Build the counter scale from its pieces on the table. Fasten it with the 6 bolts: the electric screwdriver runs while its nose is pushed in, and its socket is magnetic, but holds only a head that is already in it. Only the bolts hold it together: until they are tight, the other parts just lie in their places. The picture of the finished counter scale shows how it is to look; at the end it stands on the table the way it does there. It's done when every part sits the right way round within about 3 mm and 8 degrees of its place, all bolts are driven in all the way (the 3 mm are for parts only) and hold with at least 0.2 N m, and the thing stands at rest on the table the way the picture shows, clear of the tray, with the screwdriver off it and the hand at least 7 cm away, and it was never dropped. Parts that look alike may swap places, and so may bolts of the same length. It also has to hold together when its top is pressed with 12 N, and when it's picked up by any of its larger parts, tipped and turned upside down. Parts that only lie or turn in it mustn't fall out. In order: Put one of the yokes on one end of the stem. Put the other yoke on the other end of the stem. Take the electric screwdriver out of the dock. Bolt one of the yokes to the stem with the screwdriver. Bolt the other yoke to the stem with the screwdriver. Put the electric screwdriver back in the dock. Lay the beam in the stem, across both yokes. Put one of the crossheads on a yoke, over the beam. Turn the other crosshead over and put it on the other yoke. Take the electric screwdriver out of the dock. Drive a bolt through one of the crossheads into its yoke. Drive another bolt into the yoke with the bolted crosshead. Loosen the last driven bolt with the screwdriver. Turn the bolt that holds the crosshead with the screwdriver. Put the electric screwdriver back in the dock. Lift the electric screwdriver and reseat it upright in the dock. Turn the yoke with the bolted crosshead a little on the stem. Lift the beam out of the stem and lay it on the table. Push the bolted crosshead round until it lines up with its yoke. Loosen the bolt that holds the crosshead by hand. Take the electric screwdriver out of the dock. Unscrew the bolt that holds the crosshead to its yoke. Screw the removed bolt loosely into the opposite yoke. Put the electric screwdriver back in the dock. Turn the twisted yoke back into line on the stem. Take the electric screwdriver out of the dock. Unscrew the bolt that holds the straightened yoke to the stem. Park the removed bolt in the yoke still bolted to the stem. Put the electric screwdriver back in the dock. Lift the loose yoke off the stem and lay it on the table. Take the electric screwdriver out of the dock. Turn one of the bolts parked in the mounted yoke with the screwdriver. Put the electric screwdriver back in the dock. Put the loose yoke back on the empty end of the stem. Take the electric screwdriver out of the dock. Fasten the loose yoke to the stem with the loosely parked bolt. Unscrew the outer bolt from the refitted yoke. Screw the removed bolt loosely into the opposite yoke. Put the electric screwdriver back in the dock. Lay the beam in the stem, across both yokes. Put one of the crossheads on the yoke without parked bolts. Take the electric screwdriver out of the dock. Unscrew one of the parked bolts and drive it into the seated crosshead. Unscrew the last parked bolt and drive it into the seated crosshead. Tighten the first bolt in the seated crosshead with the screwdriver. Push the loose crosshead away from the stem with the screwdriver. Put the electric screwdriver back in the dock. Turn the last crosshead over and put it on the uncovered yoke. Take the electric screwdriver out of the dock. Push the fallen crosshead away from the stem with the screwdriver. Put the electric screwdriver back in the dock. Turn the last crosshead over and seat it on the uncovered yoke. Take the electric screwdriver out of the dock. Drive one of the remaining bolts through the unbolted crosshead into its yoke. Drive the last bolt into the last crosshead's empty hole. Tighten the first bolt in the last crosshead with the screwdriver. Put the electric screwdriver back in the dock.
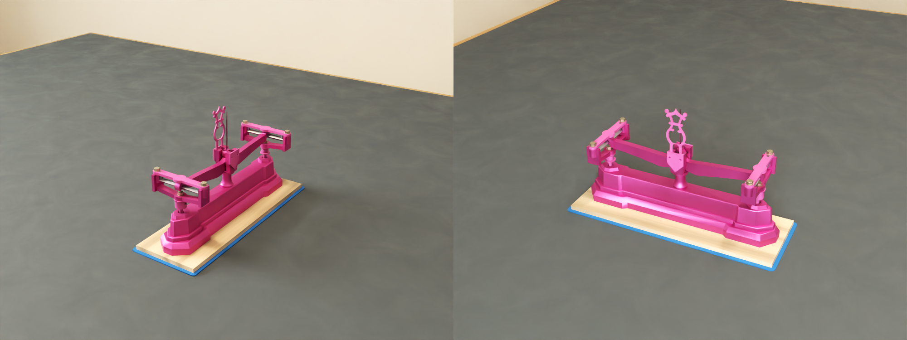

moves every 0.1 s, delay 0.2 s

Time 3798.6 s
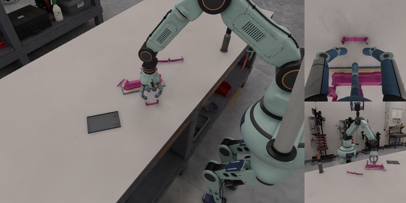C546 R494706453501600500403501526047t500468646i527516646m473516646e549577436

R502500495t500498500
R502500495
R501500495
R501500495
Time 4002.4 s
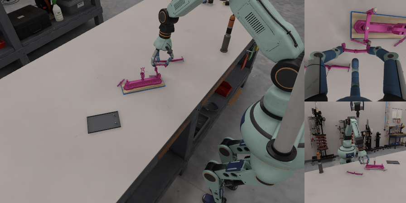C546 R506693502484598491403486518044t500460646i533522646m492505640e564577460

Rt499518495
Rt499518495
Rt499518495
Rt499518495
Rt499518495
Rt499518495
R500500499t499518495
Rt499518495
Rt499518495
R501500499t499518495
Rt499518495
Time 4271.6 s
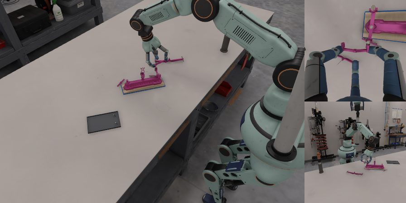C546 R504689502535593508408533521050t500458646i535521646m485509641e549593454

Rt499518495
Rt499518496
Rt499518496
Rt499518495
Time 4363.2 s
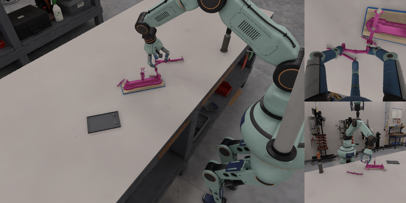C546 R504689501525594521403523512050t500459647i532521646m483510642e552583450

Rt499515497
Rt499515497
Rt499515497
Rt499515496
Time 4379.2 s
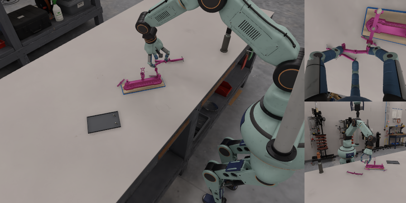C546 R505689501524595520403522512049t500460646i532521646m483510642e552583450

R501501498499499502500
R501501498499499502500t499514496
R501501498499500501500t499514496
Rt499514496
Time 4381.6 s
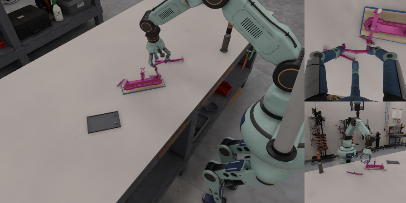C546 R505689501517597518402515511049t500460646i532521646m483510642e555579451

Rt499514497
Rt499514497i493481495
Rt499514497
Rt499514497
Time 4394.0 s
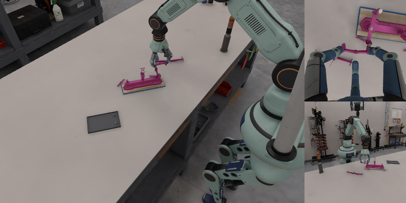C546 R505691501501599512401500511049t500460647i532521646m483510642e560575453

Rt499514496
Rt499514496
Rt499514497
Rt499515497
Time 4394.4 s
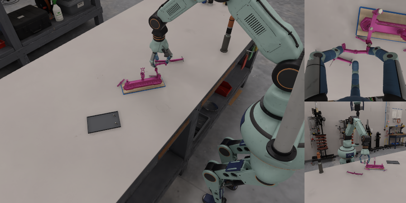C546 R505691501501599512401500511049t500460646i532521646m483510642e560575453

Rt499515497
Rt499515497
Rt499515496
Rt499515496
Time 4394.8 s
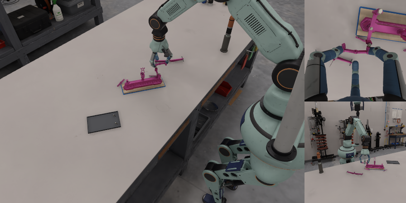C546 R505691501501599512401500511049t500460647i532521646m483510642e560575453

Rt499515496
Rt499514496
Rt499514496
Rt499514497
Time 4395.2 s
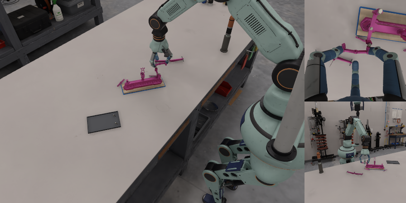C546 R505691501501599512401500511049t500460647i532521646m483510642e560575453

Rt499515497
Rt499515497
Rt499515497
Rt499515496
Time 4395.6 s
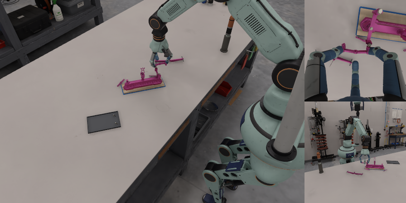C546 R505691501501599512401500511049t500460647i532521646m483510642e560575453

Rt499515496
Rt499515496
Rt499515496
Rt499514496
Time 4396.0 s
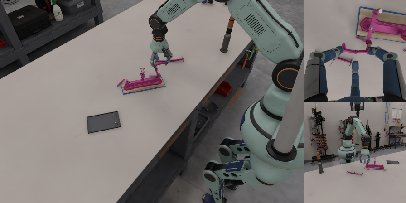C546 R505691501501599512401500511049t500460647i532521646m483510642e560575453

Rt499514496
Rt499514497
Rt499515497
Rt499515497
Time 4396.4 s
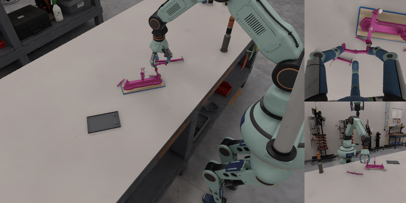C546 R505691501501599512401500511049t500460646i532521646m483510642e560575453

Rt499515497
Rt499515496
Rt499515496
Rt499515496
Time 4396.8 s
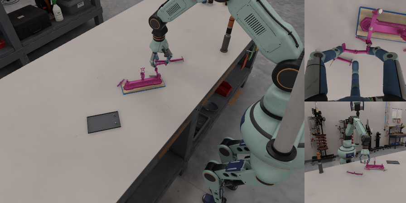C546 R505691501501599512401500511049t500460647i532521646m483510642e560575453

Rt499515496
Rt499514496
Rt499514496
Rt499514497
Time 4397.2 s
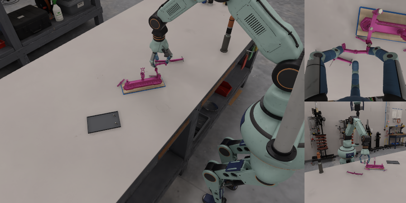C546 R505691501501599512401500511049t500460646i532521646m483510642e560575453

Rt499515497
Rt499515497
Rt499515497
Rt499515496
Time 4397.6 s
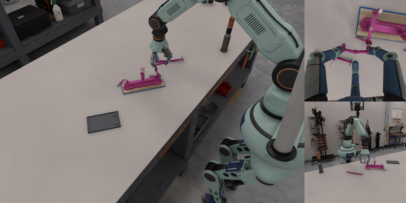C546 R505691501501599512401500511049t500460647i532521646m483510642e560575453

Rt499515496
Rt499515496
Rt499515496
Rt499514496
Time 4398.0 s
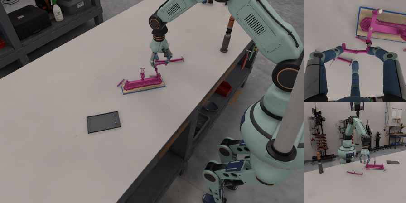C546 R505691501501599512401500511049t500460647i532521646m483510642e560575453

Rt499514496
Rt499514497
Rt499515497
Rt499515497
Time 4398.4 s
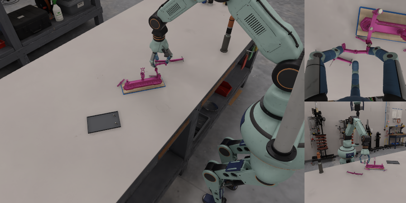C546 R505691501501599512401500511049t500460646i532521646m483510642e560575453

Rt499515497
Rt499515496
Rt499515496
Rt499515496
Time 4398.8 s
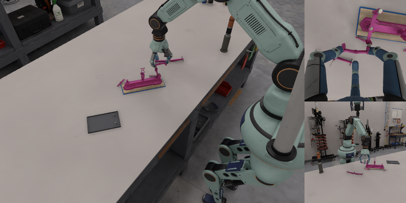C546 R505691501501599512401500511049t500460647i532521646m483510642e560575453

Rt499514496
Rt499514496
Rt499514496
Rt499515497
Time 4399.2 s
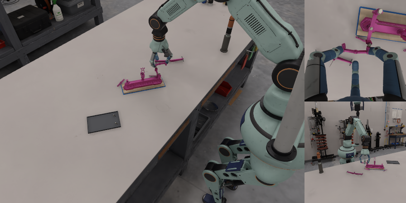C546 R505691501501599512401500511049t500460646i532521646m483510642e560575453

Rt499515497
Rt499514497
Rt499515496
Rt499515496
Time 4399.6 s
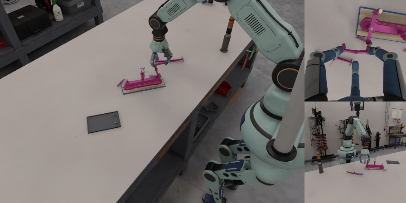C546 R505691501501599512401500511049t500460646i532521646m483510642e560575453

Rt499515496
Rt499514497
Rt499514497
Rt499514497
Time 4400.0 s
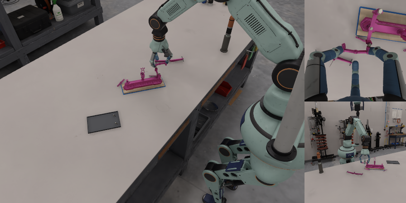C546 R505691501501599512401500511049t500460646i532521646m483510642e560575453

Rt499515496
Rt499515496
Rt499515496
Rt499515497
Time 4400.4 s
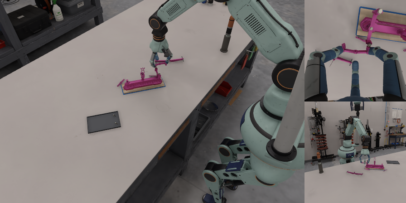C546 R505691501501599512401500511049t500460646i532521646m483510642e560575453

Rt499514497
Rt499514497
Rt499515496
Rt499515496
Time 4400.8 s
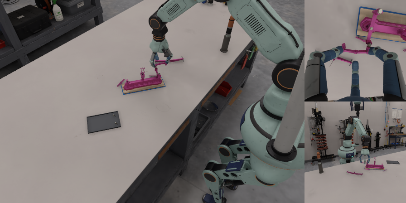C546 R505691501501599512401500511049t500460647i532521646m483510642e560575453

Rt499515496
Rt499515497
Rt499514497
Rt499514496
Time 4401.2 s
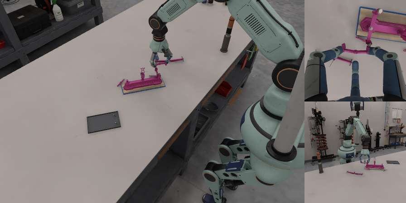C546 R505691501501599512401500511049t500460646i532521646m483510642e560575453

Rt499515496
Rt499515496
Rt499514497
Rt499514497
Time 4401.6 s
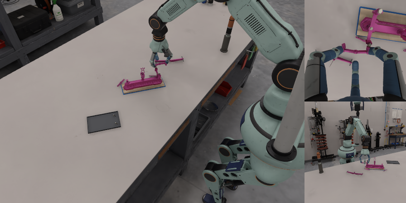C546 R505691501501599512401500511049t500460646i532521646m483510642e560575453

Rt499514497
Rt499515496
Rt499515496
Rt499515496
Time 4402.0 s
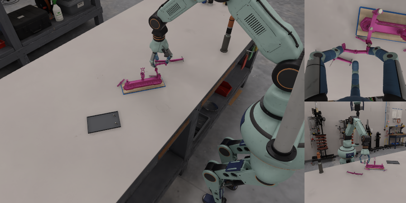C546 R505691501501599512401500510049t500460646i532521646m483510642e560575453

Rt499514497
Rt499514497
Rt499514497
Rt499515496
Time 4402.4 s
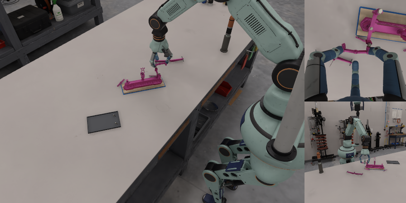C546 R505691501501599512401500511049t500460646i532521646m483510642e560575453

Rt499515496
Rt499515496
Rt499515497
Rt499514497
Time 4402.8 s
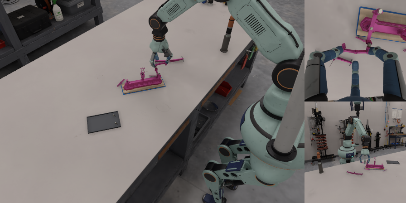C546 R505691501501599512401500511049t500460646i532521646m483510642e560575453

Rt499514497
Rt499515496
Rt499515496
Rt499515496
